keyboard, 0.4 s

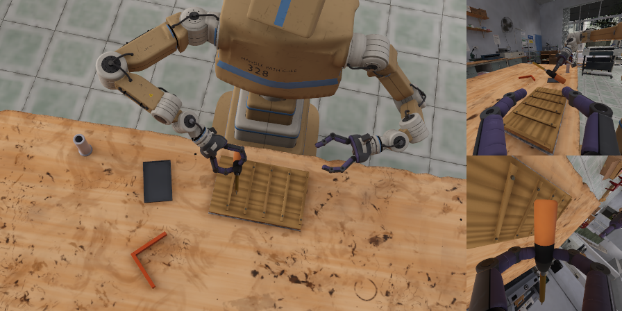R 52 1596 586, 71 58 -41, 71 -63 33, 23, tips 0 -20 130, 0 19 130. L 315 1539 607, -98 4 -22, -22 0 98, 58, tips 0 38 146, 0 -37 146. Base. Camera 1742, 2 93 37, 100 -2 0

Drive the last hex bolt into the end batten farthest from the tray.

R> d47 r11 w1 i12 e10 l18 x15 L> d20 r7 w2 j1
